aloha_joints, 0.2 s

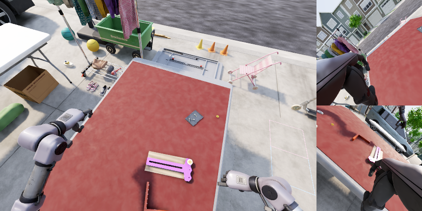R joints -38 58 118 82 -50 -69, 242 -359 834, 0 1 -100, 26 97 1, 26, tips 15 18 108, 23 75 109, 5 44 74, -11 40 66, -27 37 60. L joints 0 38 122 38 -63 -1, 511 358 1027, 26 0 -97, -91 34 -25, 26, tips 15 -18 108, 23 -75 110, 5 -43 74, -11 -40 66, -27 -37 60. Torso joints 528. Base. Head 0 58. Camera 230 -1 1628, 53 0 -85, 0 -100 0
[0.001, 0.665, 2.122, 0.661, -1.106, -0.019, 0.28, 0.015, -0.018, 0.108, 0.023, -0.075, 0.110, 0.005, -0.043, 0.074, -0.011, -0.040, 0.066, -0.027, -0.037, 0.060, -0.659, 1.011, 2.065, 1.436, -0.877, -1.198, 0.27, 0.015, 0.018, 0.108, 0.023, 0.075, 0.109, 0.005, 0.044, 0.074, -0.011, 0.040, 0.066, -0.027, 0.037, 0.060, 0.528, 0.000, 0.000, 0.000, -0.002, 1.012]

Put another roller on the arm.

[-0.004, 0.674, 2.123, 0.664, -1.100, -0.015, 0.28, 0.016, -0.018, 0.108, 0.024, -0.075, 0.109, 0.005, -0.043, 0.074, -0.011, -0.040, 0.066, -0.027, -0.037, 0.060, -0.661, 1.004, 2.068, 1.430, -0.879, -1.196, 0.27, 0.015, 0.018, 0.108, 0.023, 0.075, 0.109, 0.005, 0.044, 0.074, -0.011, 0.040, 0.066, -0.027, 0.037, 0.060, 0.528, -0.016, 0.025, -0.046, 0.001, 1.012]
